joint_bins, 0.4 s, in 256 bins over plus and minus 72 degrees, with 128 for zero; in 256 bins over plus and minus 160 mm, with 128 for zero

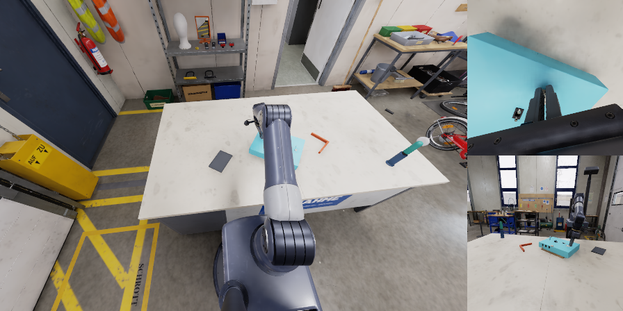R joints 6 78 39 -13 60 81, 700 -112 84, 3 -20 -98, 99 15 0, 6. Torso joints 586. Base. Head -6 54. Camera 15 146 843, 58 -6 -81, -10 -99 0

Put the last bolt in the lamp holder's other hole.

128 129 128 128 128 128 8 128 128 128 128 128 128
